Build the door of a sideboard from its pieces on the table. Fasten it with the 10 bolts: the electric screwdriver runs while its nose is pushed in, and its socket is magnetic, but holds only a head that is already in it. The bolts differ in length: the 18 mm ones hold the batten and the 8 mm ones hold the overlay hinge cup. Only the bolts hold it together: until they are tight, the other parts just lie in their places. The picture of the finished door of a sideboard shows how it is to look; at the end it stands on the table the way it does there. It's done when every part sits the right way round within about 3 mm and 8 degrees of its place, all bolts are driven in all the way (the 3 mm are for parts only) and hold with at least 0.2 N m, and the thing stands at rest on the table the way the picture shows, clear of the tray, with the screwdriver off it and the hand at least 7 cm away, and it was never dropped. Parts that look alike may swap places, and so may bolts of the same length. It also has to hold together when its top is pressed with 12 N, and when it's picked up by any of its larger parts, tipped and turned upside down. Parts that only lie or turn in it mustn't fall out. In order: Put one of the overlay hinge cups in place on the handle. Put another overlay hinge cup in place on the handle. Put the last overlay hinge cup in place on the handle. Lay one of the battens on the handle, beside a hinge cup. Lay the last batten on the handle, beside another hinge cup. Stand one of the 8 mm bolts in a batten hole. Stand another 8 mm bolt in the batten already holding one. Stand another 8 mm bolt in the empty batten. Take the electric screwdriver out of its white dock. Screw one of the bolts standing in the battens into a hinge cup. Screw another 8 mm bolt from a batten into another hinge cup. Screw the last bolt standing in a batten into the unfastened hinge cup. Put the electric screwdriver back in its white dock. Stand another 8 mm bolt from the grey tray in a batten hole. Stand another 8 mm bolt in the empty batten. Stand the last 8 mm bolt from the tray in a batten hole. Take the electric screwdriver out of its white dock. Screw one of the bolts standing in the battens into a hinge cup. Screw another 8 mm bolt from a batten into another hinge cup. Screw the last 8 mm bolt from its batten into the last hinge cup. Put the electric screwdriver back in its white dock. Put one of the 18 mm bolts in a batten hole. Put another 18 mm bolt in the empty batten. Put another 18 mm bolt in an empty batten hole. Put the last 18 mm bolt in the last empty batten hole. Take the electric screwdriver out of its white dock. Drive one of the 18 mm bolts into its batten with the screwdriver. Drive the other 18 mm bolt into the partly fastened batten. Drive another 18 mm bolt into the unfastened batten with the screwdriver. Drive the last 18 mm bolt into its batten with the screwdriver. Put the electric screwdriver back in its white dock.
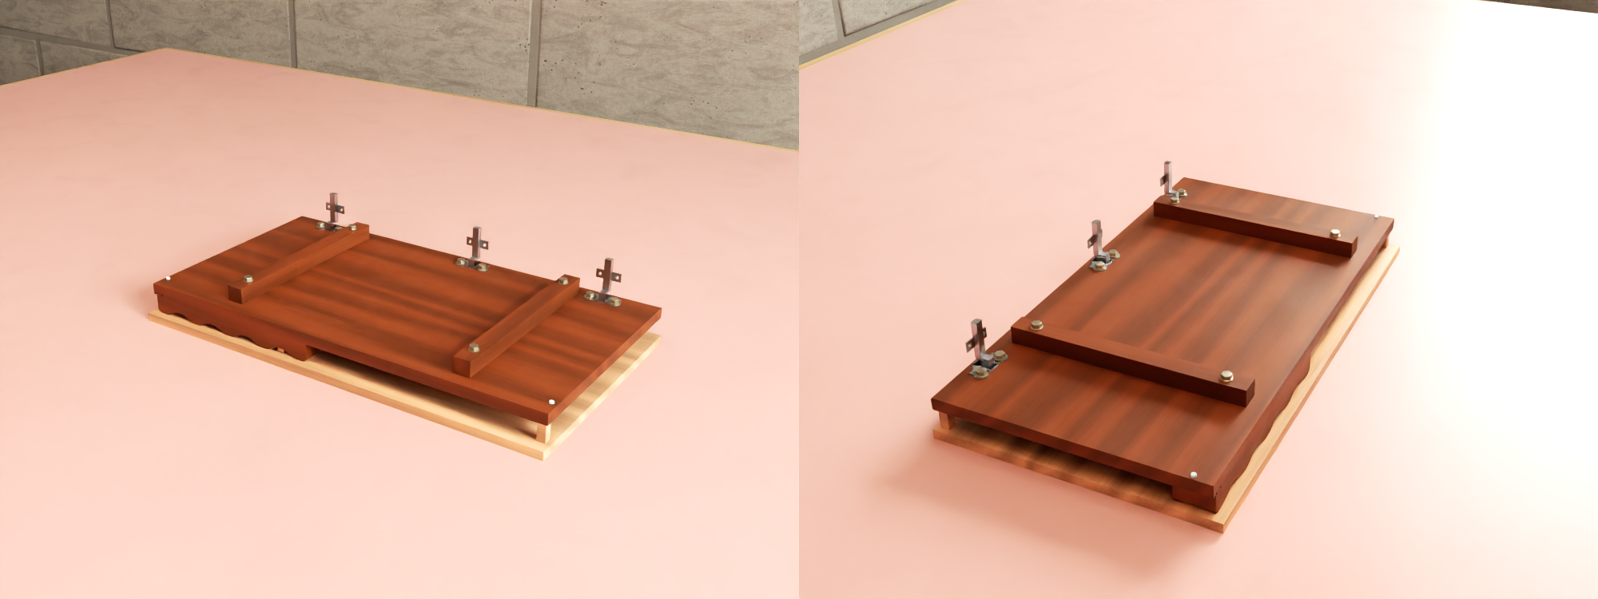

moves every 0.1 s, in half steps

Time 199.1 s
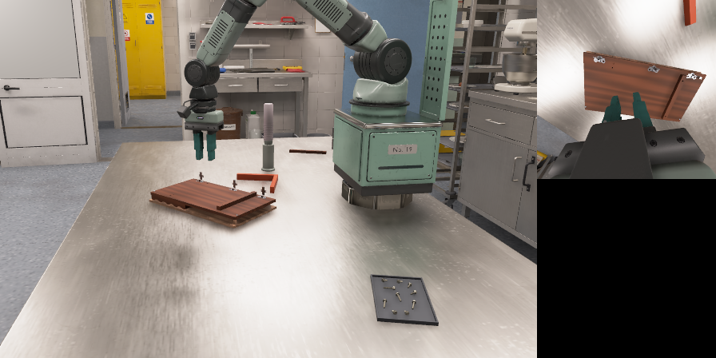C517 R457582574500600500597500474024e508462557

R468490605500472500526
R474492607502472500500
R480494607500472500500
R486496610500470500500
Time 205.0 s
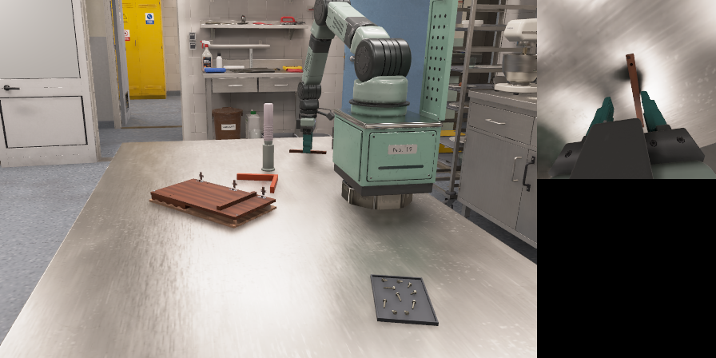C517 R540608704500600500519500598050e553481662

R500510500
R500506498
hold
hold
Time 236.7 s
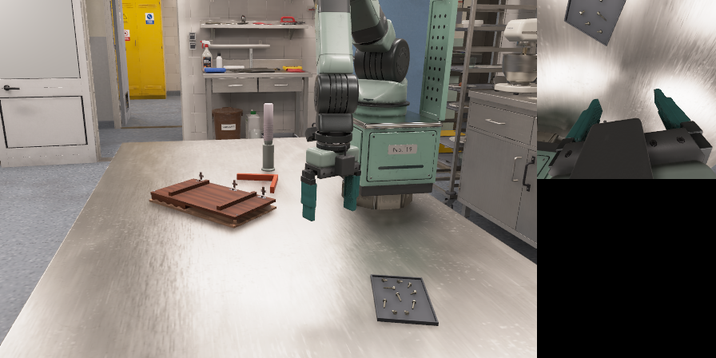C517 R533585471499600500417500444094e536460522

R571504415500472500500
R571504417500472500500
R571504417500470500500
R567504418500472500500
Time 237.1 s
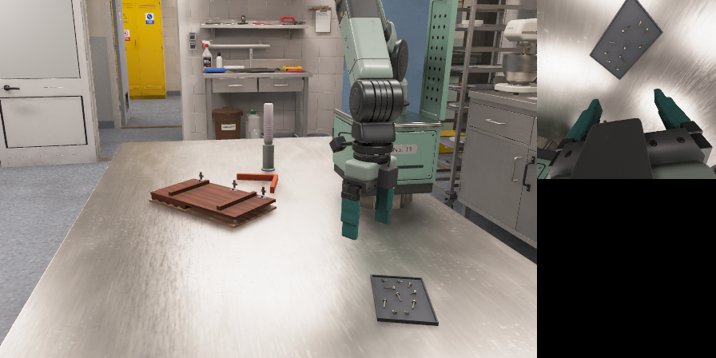C517 R548585453500600501431500428094e542468512

R563502422498474500500
R555502430498476500500
R546504442498480500500
R532504459500486500500
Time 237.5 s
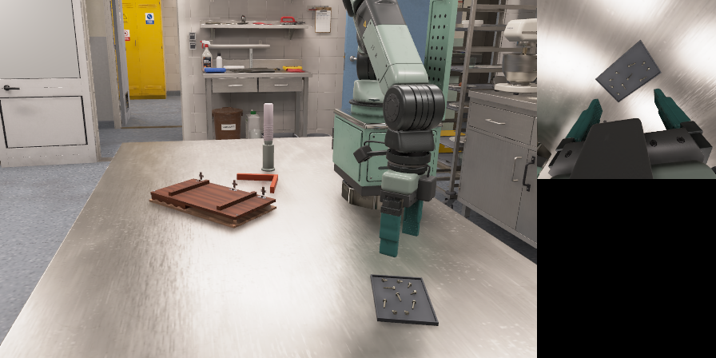C517 R559586440500600500443500418094e548476504

R517502479
hold
R500500500
R500500500
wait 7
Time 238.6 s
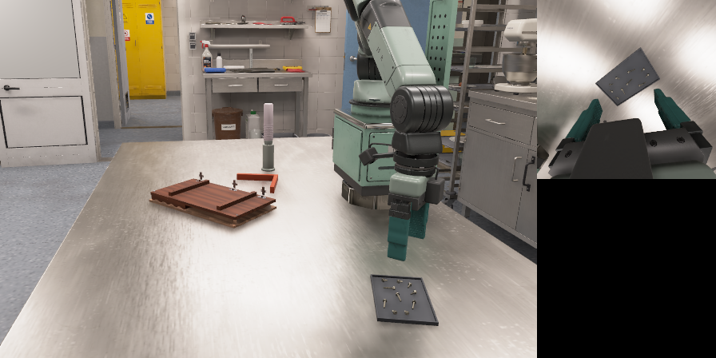C517 R560586439500600500444500417094e549478502

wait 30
R500500500500496500460
R498500502500490500460
R498500504500484500460
R498500504500476500460
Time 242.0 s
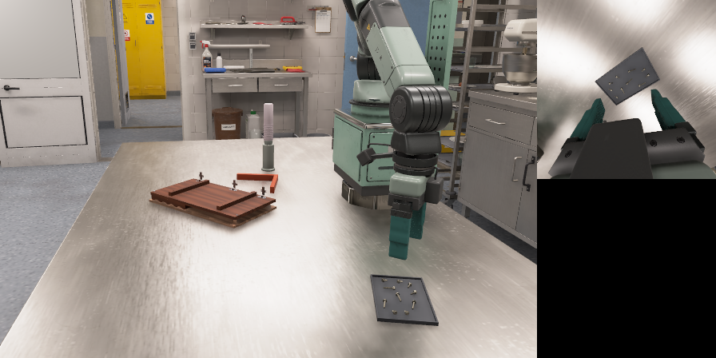C517 R560586439500600500449500414077e548478503

R498500506498468498460
R496502508498464498460
R494502508498462496465
R496502508500462496500
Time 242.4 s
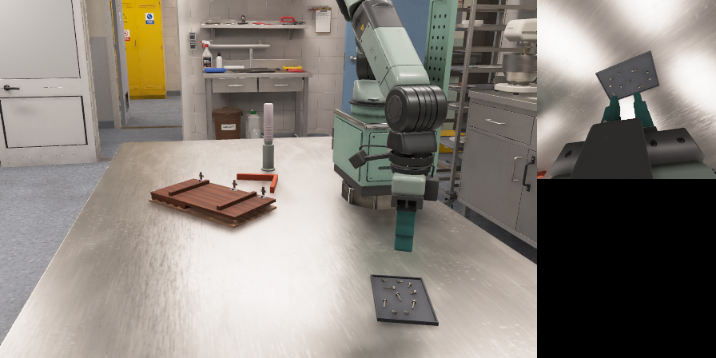C517 R559586440501600499472500404019e545478504

R494502510500462494500
R496504510498462492500
R494504512498462488500
R495506514501464486500
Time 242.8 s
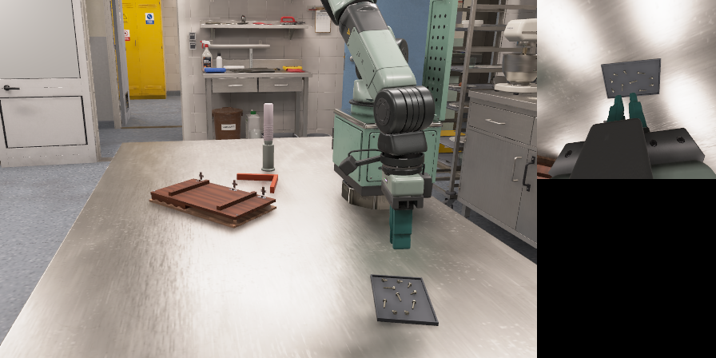C517 R558587442507600500499500400013e538480506

R495506514501466484500
R497506514503466480500
R497508514505468476500
R497510514507474472500
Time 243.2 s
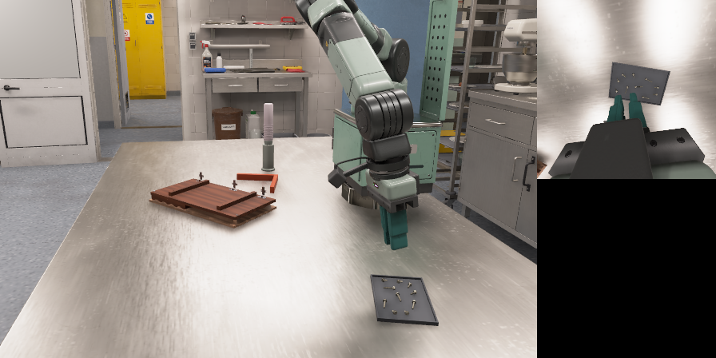C517 R558588445520598505523500403013e529486509

R497512516509478470500
R497514518511480468500
R499514518511484466500
R499516516513488464500
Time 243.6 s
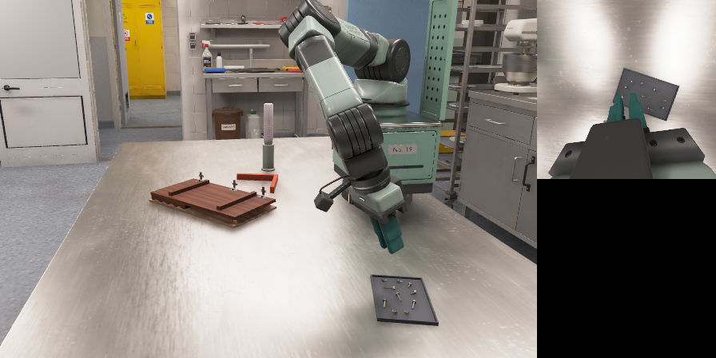C517 R557591449540591516537500407013e522499510

R499518514515492465500
R501524514515492465500
R501526514515496467500
R502532512515498469500
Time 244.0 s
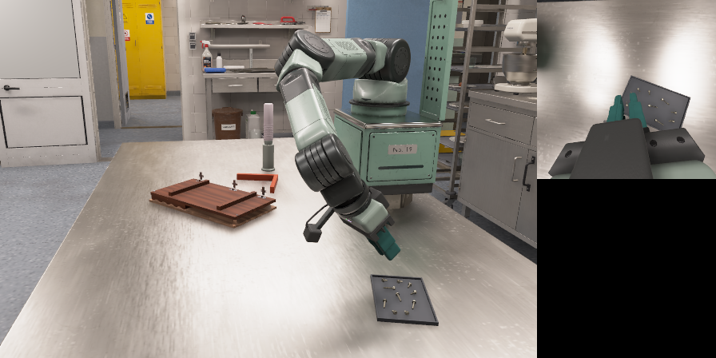C517 R557595451559576527541500409013e520515509

R500538510513498474500
R502544506509498482500
R500540504504500490500
R502528502
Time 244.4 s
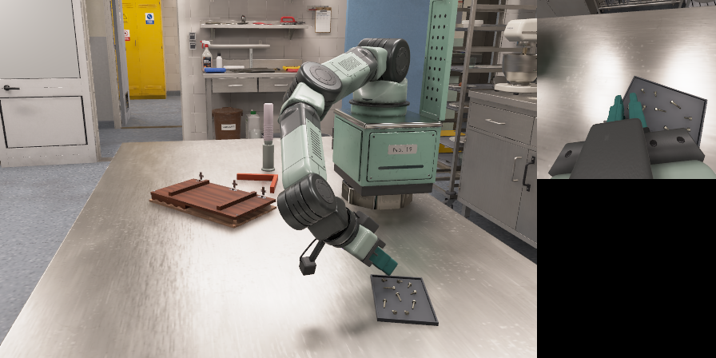C517 R557604453569565532542500409013e525530507

R500512500
R500506500500500500500
hold
hold
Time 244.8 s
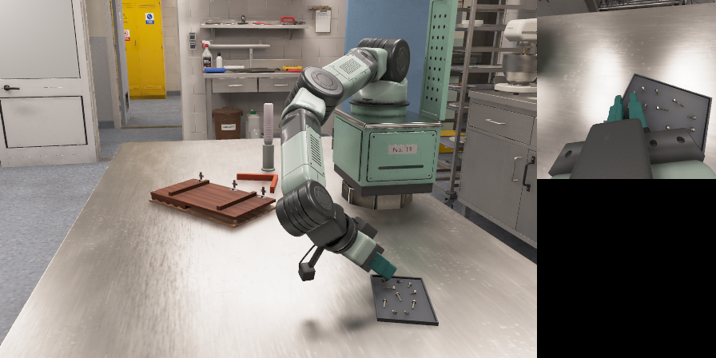C517 R557605453569565532542500409013e525532507

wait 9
R500502500
R500506500
R500508500
R500506500
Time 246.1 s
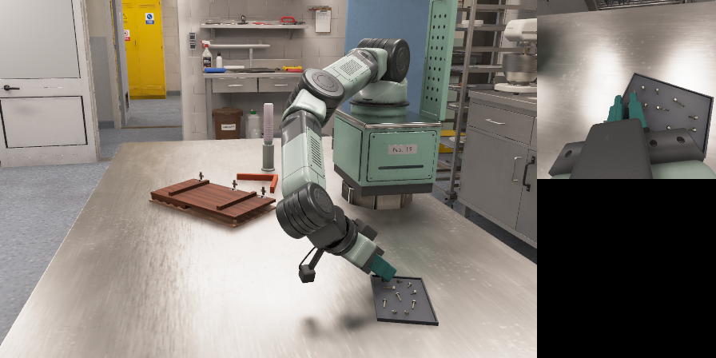C517 R557606453569565532542500409013e526532507

R500506500
hold
R500504500
hold
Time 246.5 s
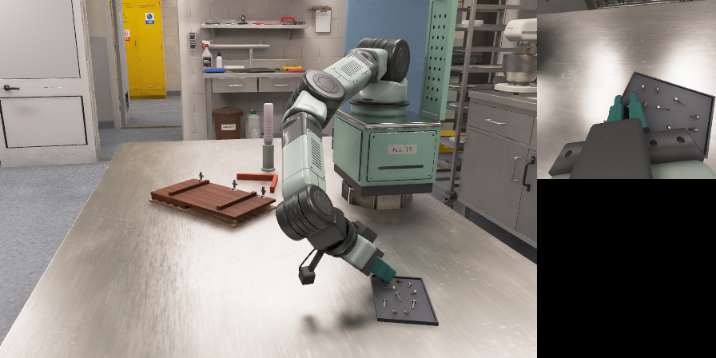C517 R557607453569565532542500409013e526533507

R500504500
hold
R500504500
hold
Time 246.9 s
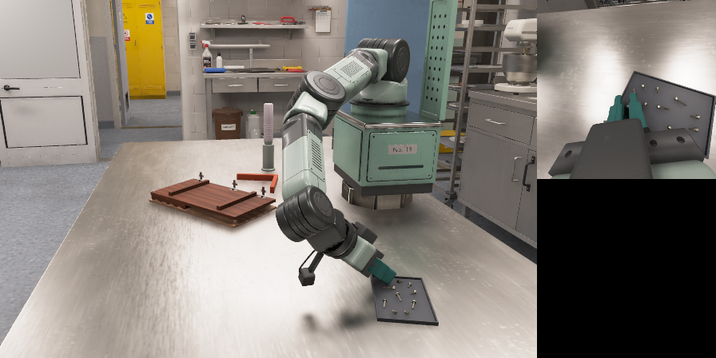C517 R557608453569565532542500409013e527534507

R500504500
R500500500
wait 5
R500500500500500500495
hold
hold
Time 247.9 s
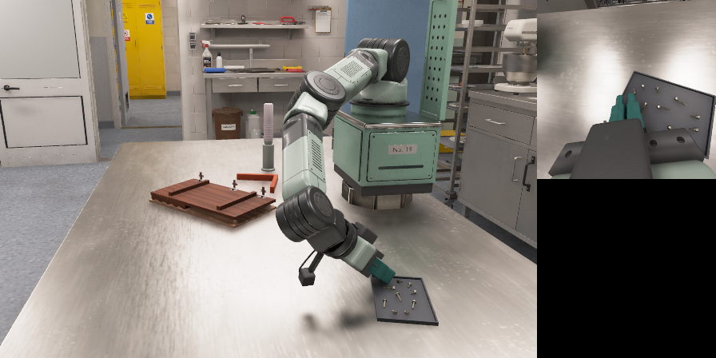C517 R557608453569565532542500409007e527534507

R500500500500500500497
hold
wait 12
R500498500
R500488500
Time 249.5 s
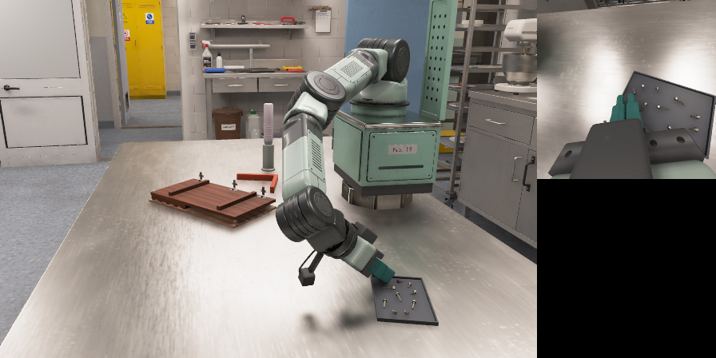C517 R557608453569564532542500409006e527534507

R500478500
R500474500
R498472502500502502500
R488470510498504506500
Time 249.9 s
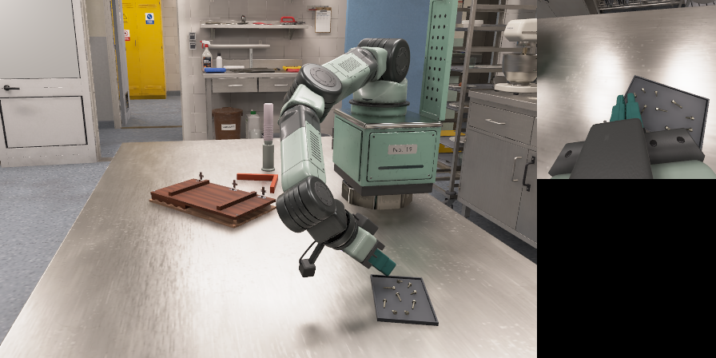C517 R557603453569565532542500409006e524529508

R475470521496510510500
R461476535493516516500
R448480544491520522500
R442484550491522526500
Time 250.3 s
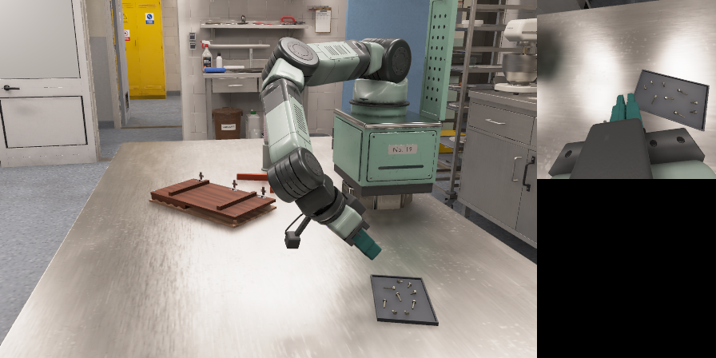C517 R550598459564573522532500405006e511515518

R438488556491524528500
R438492556493524528500
R436492556495524530500
R438492556497524528500
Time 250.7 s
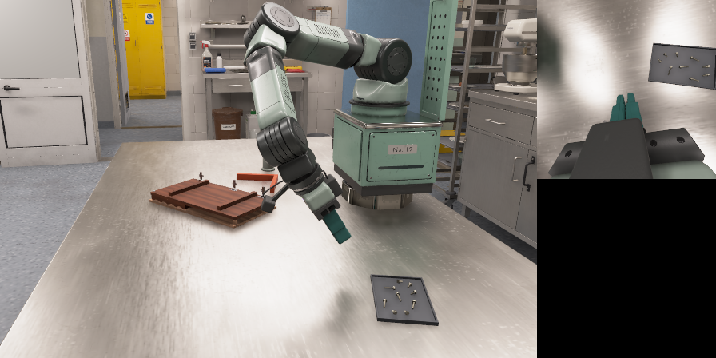C517 R537596471551586508516500401006e502497532

R436494558497524528500
R436496558499524528500
R436496558501524530500
R438498556501522530500
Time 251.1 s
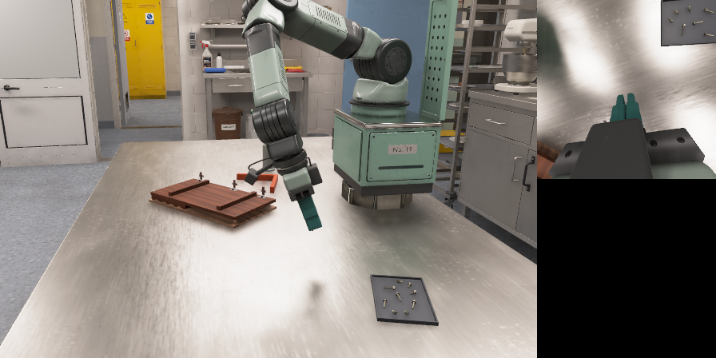C517 R524595483533594500498500400006e503482541

R436498560501524530500
R436500562503524528500
R436500560505524528500
R436502560507524528500
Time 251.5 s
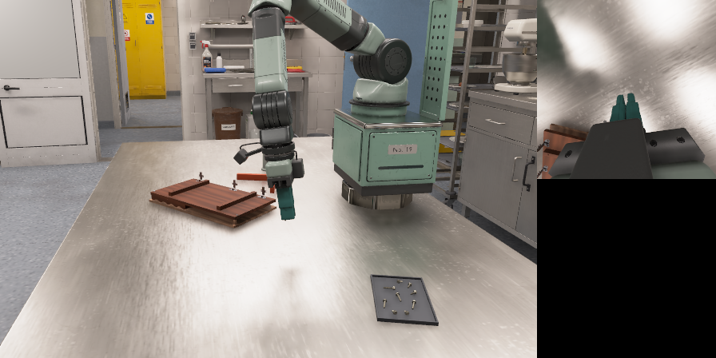C517 R511595495513599497481500402006e508470543

R436502562509524528500
R436502564509524528500
R436502564511524528500
R438502564511524528500
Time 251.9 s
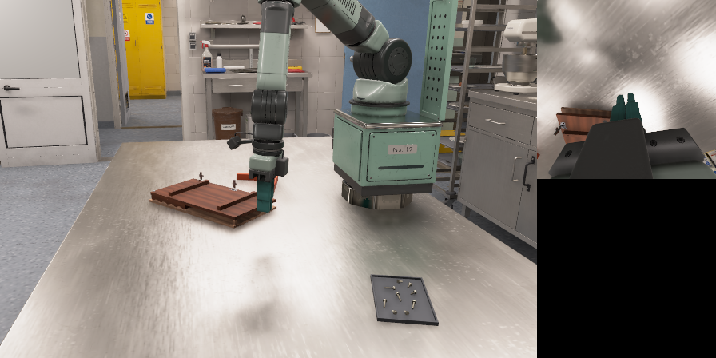C517 R498595508493600503464500407006e516463538

R438502564513524528500
R438502564513524526500
R440502562513522524500
R444504558513520523500
